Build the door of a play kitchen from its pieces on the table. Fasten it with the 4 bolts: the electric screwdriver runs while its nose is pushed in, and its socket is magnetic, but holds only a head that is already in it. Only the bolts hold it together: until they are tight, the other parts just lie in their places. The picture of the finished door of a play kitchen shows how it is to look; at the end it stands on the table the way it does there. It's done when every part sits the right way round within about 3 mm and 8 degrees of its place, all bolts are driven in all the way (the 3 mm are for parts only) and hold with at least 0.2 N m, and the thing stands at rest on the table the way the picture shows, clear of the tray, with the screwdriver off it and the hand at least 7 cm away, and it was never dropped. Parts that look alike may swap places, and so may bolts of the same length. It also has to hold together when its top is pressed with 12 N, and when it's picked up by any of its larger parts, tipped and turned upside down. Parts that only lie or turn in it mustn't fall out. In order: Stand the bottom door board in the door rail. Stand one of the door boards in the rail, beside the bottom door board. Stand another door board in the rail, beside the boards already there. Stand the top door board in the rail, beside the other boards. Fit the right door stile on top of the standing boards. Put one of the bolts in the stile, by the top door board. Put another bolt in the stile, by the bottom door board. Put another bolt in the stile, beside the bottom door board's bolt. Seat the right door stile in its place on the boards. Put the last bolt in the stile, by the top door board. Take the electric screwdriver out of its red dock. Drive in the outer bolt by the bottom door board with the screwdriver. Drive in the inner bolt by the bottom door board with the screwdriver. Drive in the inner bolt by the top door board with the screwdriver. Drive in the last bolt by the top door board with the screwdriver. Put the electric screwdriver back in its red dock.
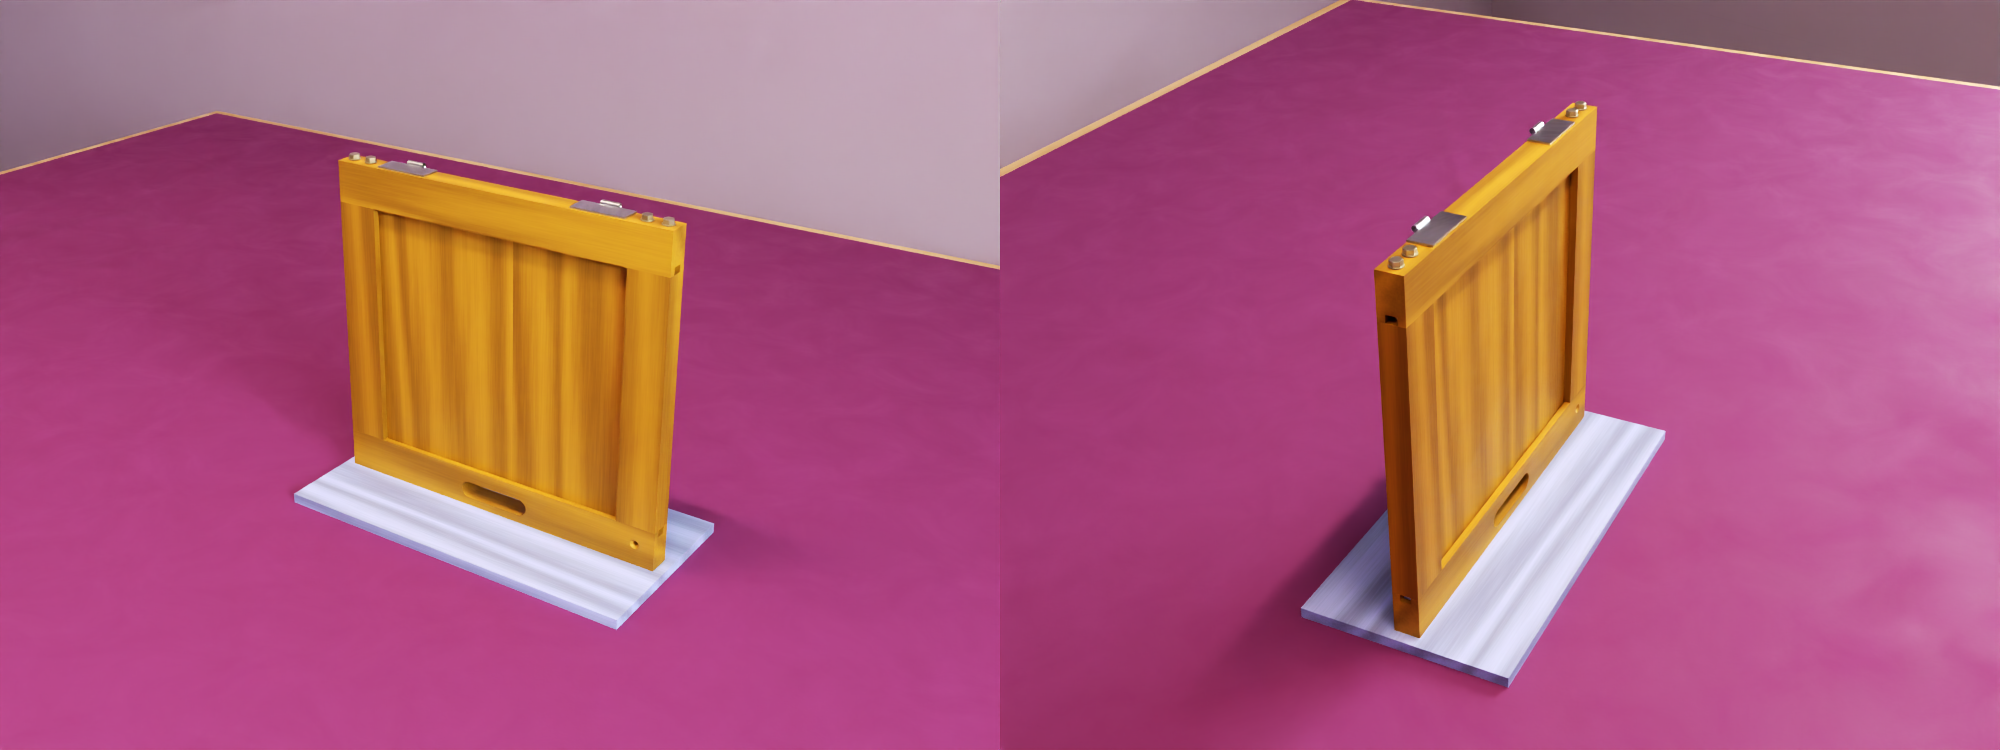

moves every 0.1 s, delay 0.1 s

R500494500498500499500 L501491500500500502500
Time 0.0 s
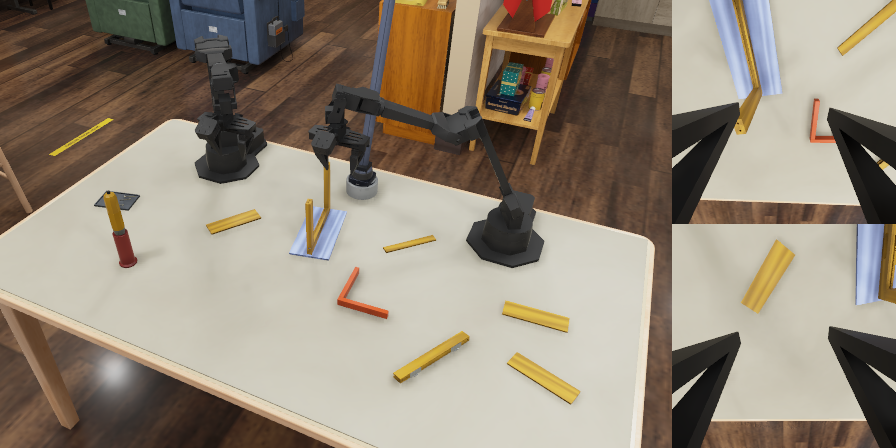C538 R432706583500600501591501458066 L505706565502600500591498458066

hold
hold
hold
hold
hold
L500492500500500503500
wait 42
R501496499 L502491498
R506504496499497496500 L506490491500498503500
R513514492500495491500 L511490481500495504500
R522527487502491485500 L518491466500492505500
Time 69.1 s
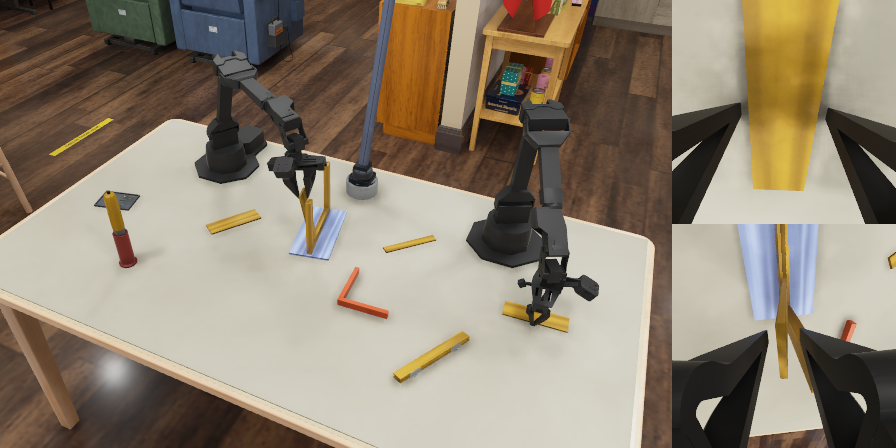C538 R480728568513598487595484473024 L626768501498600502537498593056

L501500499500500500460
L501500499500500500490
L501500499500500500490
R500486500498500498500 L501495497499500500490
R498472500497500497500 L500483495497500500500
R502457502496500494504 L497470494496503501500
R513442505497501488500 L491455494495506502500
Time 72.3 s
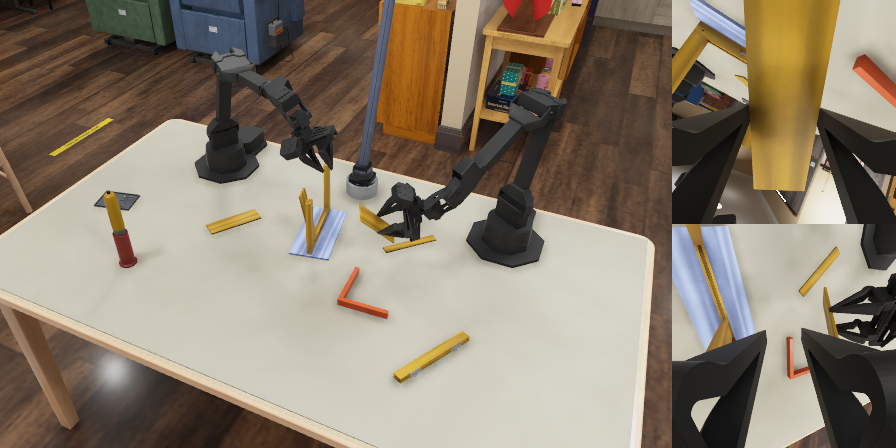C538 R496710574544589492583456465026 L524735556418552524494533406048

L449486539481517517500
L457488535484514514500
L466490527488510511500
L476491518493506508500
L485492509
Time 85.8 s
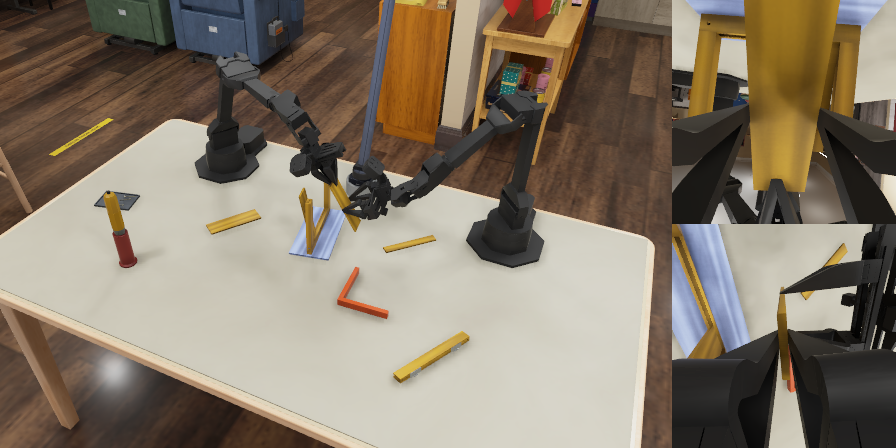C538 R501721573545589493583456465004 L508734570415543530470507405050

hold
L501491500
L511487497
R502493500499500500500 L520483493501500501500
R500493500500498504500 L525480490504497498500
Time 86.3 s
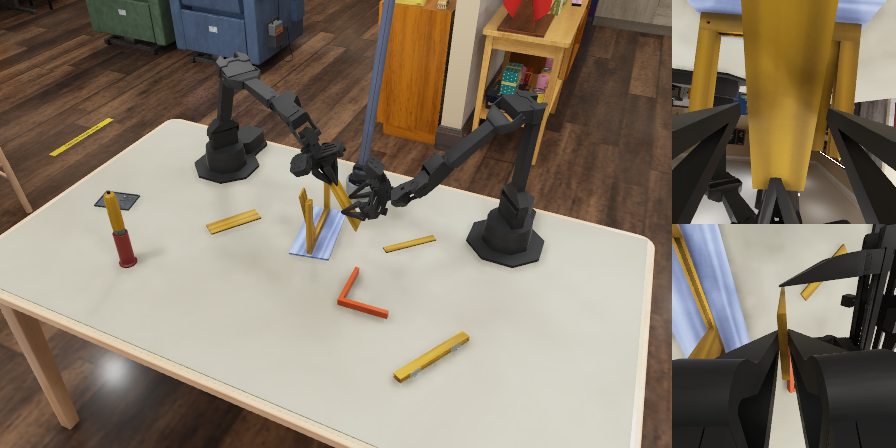C538 R502721573545589493583456466004 L509733570415543530470507405065

R497493501500497511500 L517487491509495494500
R492492505500495518500 L496504496514492489500
R485490513500495522500 L480517501515492488500
R475485522499494521500 L473520504513492489500
R469483524497495516500 L477515505509495492500
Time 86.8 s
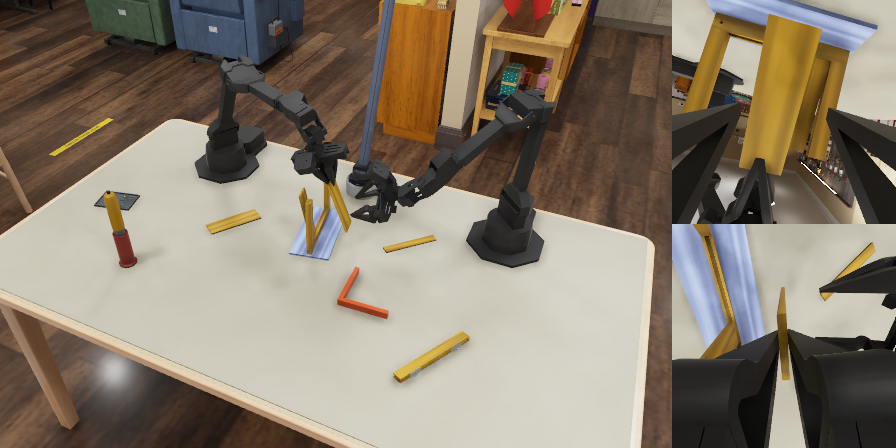C538 R499722574528596497591472468004 L512734567418549530480525405065

R469485516496498507500 L485506503505497497500
R472487508
R477492502496500497500
R482494499
hold
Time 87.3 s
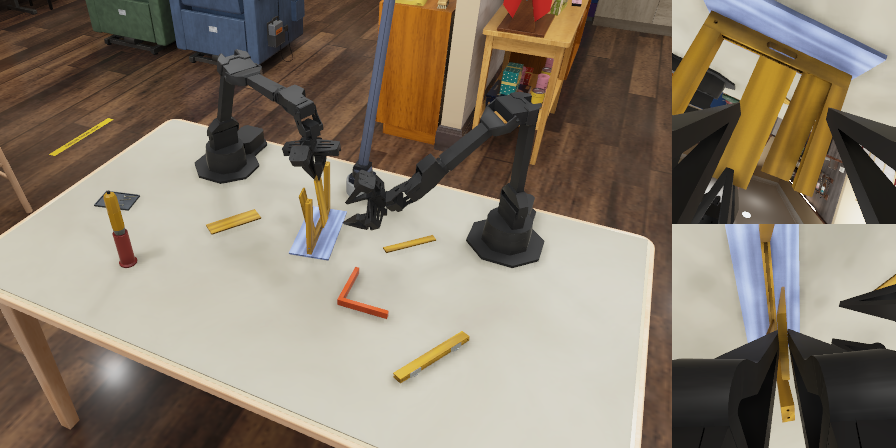C538 R488723581514599498595486472004 L508740569421553530487535407065

R495487501
hold
hold
hold
hold
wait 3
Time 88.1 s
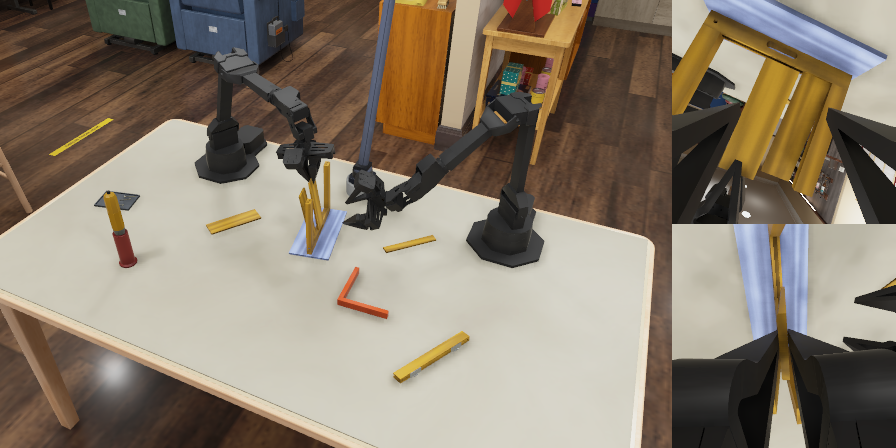C538 R485724580514599498595486472004 L507740569421553530487535407065

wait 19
R500485500
R498487499
R497488498
R496489498
R496489498497501496500
R496490499
R496489500
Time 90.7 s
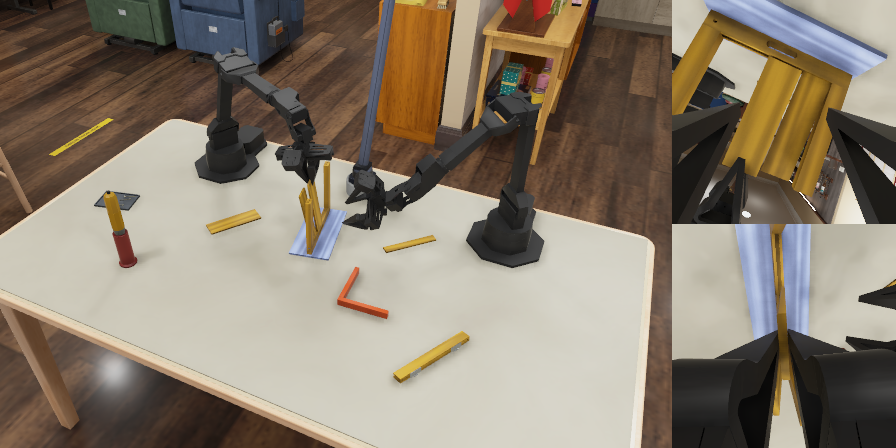C538 R484726580515599498595485472004 L507739569421553530487535407065

R495488500
R494488500497500498500
R492488500 L496494500
R492488500
hold
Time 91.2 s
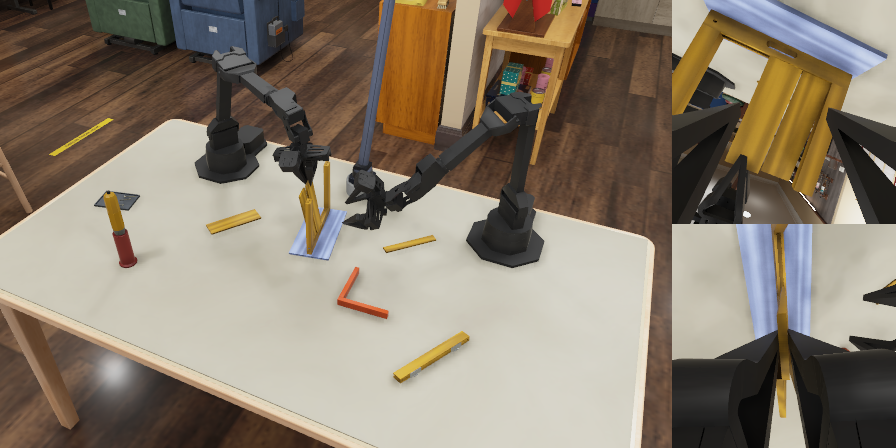C538 R483726580516599497595484472004 L507739569421553530487535407065

R497488499
R500489498496500499500
R502491498
R503492498
R502493498
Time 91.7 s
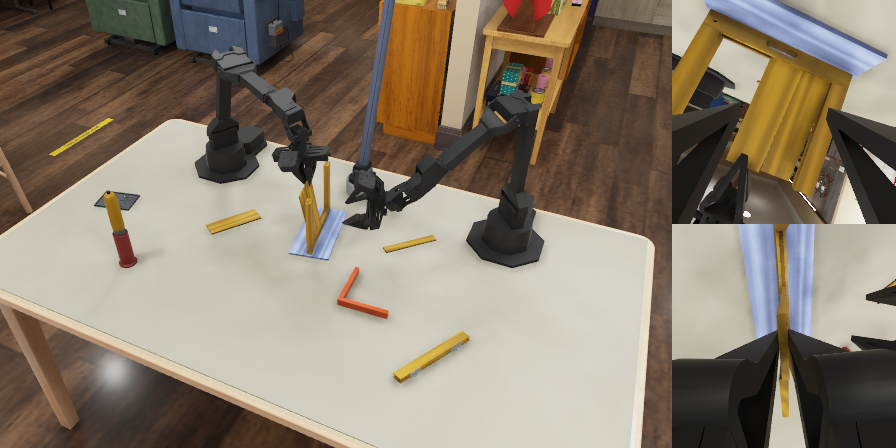C538 R483726580515599496595484472004 L507739569421553530487535407065

hold
hold
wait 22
R500493498498500499520
hold
hold
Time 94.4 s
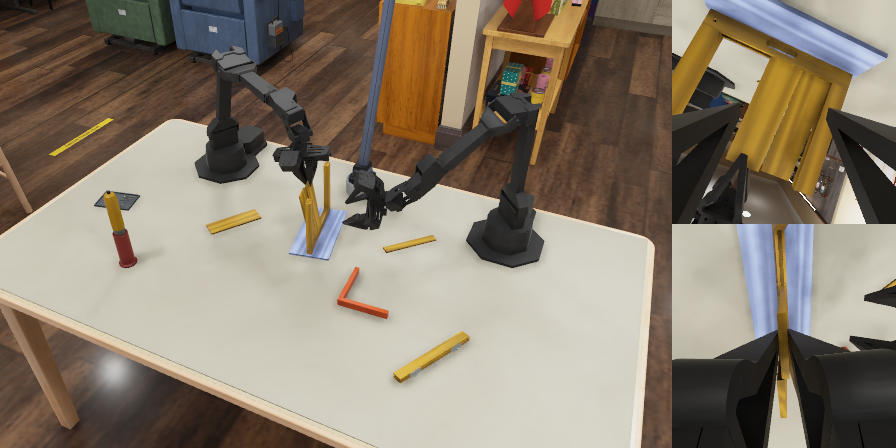C538 R483727580515599496595484472010 L507739569421553530487535407065

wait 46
R501492498
hold
hold
hold
hold
hold
hold
hold
hold
hold
hold
hold
hold
hold
hold
hold
hold
hold
hold
hold
hold
hold
hold
hold
hold
hold
hold
R500485498497500498500
R498472498
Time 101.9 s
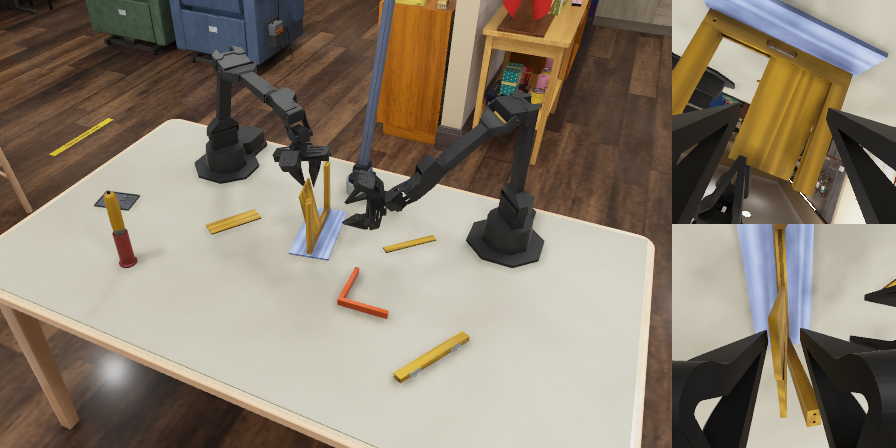C538 R483727580515599496595484472024 L507739569420553530487535407065

R492460497496502497511
R483453495495507497500
R470459493496514497536
R456475491497522498500
R448499490500527500522
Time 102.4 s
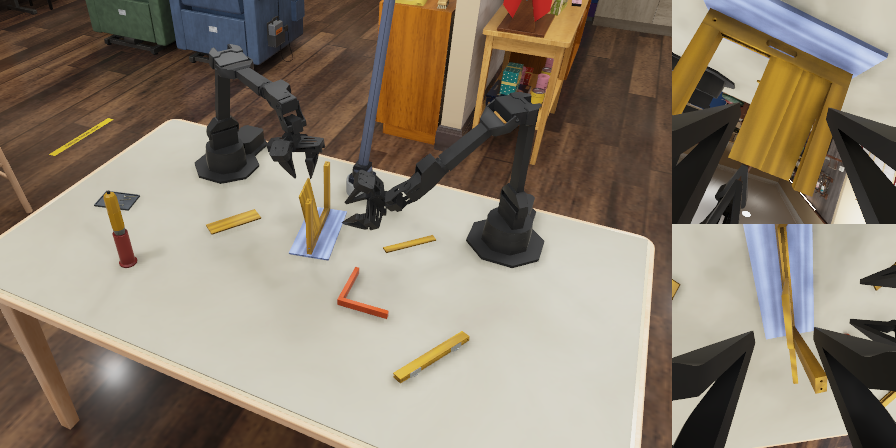C538 R476718578515599494591484461053 L507739569420553530487535407065

R446524490505529503500
R449537491508529505500
R453542493510527505500
R455545494510526506500
R455547495509524506500
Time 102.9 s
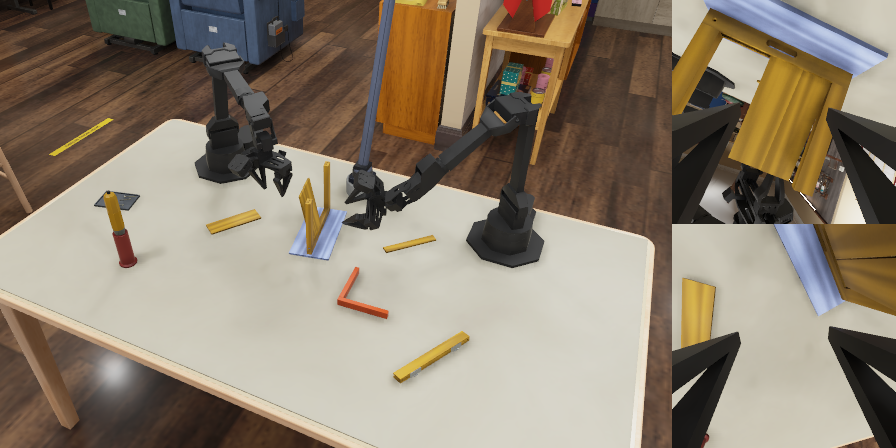C538 R456733575507600501568496427066 L507739569420553530487535407065

R455544496504522506500
R455541497498518504500
R461543498495513503500
R470547500495508503500
R481544501496505502500
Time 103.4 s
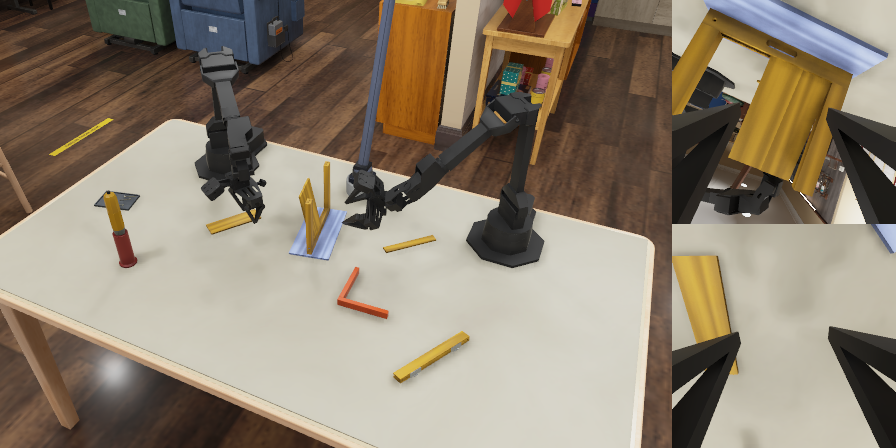C538 R440750574501600503549502413066 L507739569420553530487535407065

R491537502
R496524501
hold
hold
R499500498
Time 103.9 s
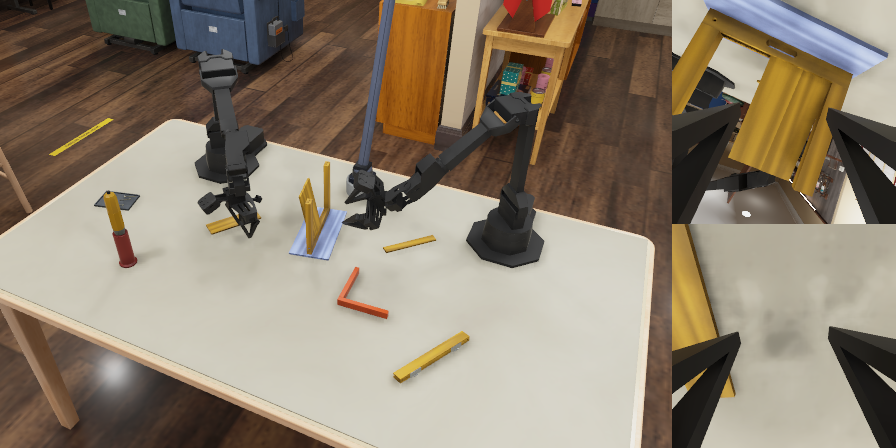C538 R437762575500600501546501411066 L507739569420553530487535407065

hold
hold
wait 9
R498497500
R494493507498500500500
R489490516497500499500
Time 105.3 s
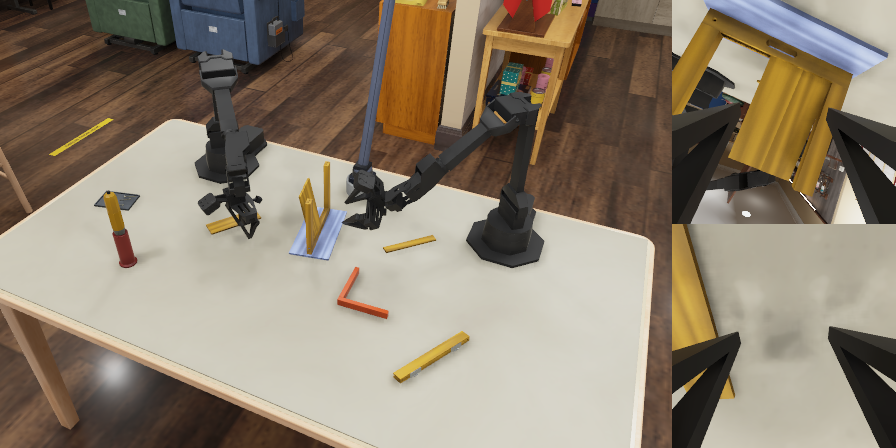C538 R436763575500600501546501411066 L507739569420553530487535407065

R483487526496500499500
R479487532
R477492535497501500500
R479498533498501500500
R484506524499501500500
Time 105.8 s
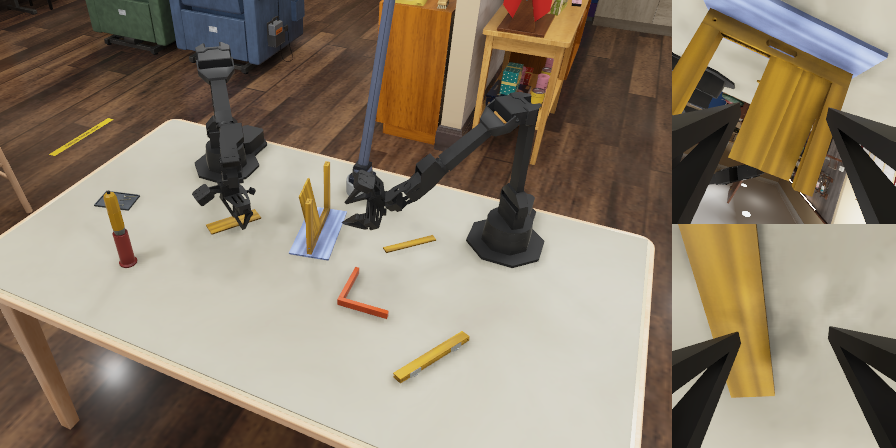C538 R430762587500600501546501411066 L507739569420553530487535407065

R490511514499500500500
R495513505499500500500
R498511501
hold
R499504499
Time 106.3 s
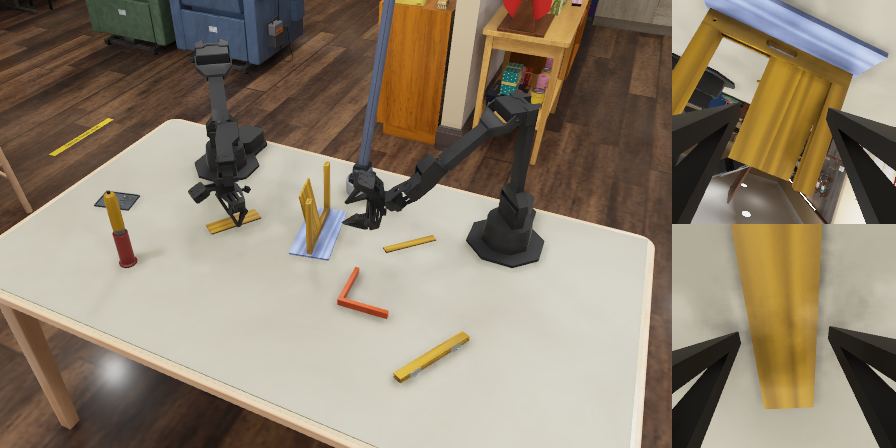C538 R426768593499600501545502411066 L507739569420553530487535407065

hold
hold
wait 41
R499501499500500500460
R499501499500500500460
R499501499500500500460
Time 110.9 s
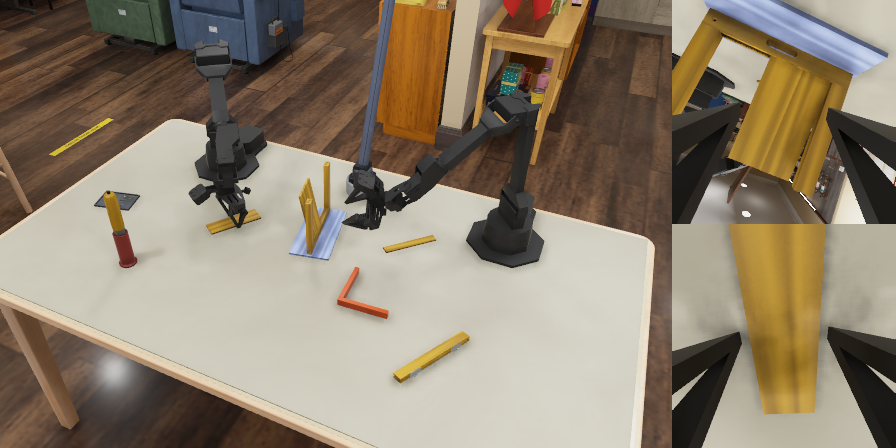C538 R426768593499600501546501411061 L507739569420553530487535407065

R499500499500500500460
R499500499500500500490
R499500499500500500490
R499497499499500500490 L496490502499501502496
R500486497 L491480507496505504500
R502473495498501499500 L486467514491510506488
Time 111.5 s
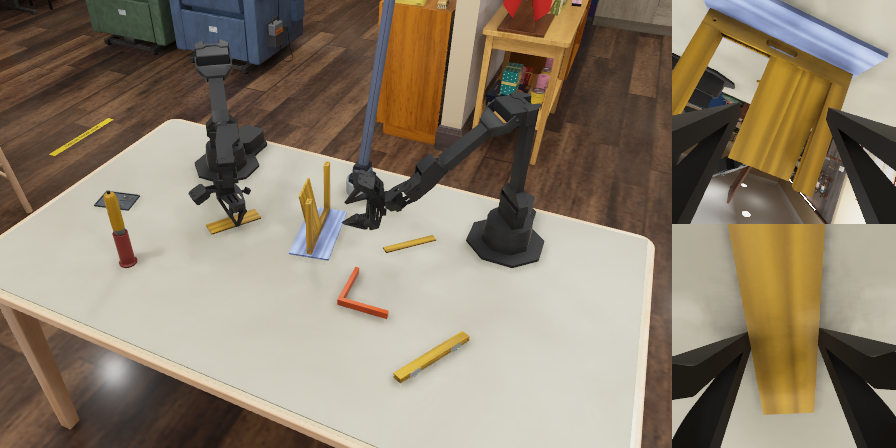C538 R426768593499600501546501411048 L507739569421553531487535407061

R505457492500501497500 L481455524483517507500
R514446489503501493500 L477447532477522507486
R529446490512500487500 L472446535470523507500
R544449492519498480500 L468448533466523507485
R556451493524495474500 L464447531463521508500
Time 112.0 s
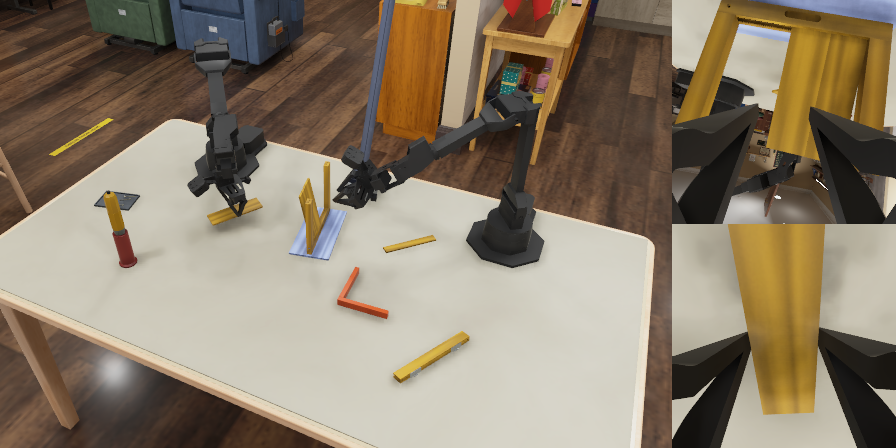C538 R431754592507599511546507411047 L499727579427558535464511407033

R561452493525492470500 L459449528461519508500
R560448490524489468500 L454451528461515507500
R554446489521487467500 L450453529461511507500
R545447490518486468500 L451459529464507507500
R534451493514486471500 L455466526468504508500
